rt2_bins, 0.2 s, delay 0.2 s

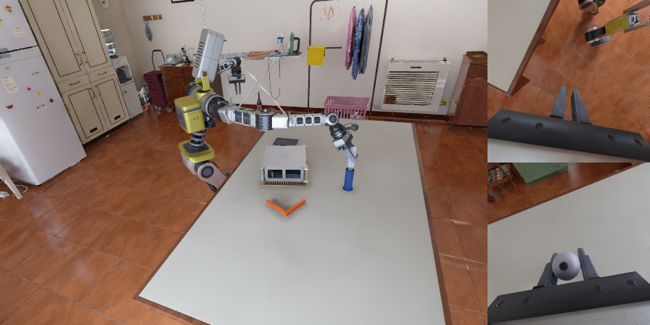R 444 -754 181, 29 -50 -81, -86 -50 0, 35. L 369 232 273, -1 0 -100, -87 50 1, 11. Base. Camera -475 -1517 873, 37 77 -52, 87 -48 -9

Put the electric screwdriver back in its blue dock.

0 128 128 125 128 128 128 221 128 128 128 128 128 128 229 128 128 128
